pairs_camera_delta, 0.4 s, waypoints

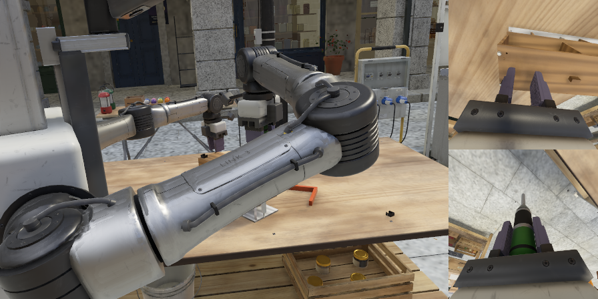R 82 -12 829, 7 95 30, 59 -28 76, 33. L -30 -10 1443, 12 93 34, 60 21 -78, 29. Base. Camera 629, -6 -95 -30

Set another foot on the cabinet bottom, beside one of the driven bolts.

R: position x=+0 y=-1 z=+0 rotation rx=-0.1 ry=+0.1 rz=+0.0 grip=-33 | L: position x=+0 y=-1 z=+0 rotation rx=+0.1 ry=+0.0 rz=+0.1 | base forward=+15 left=+44 turn_left=-8.4
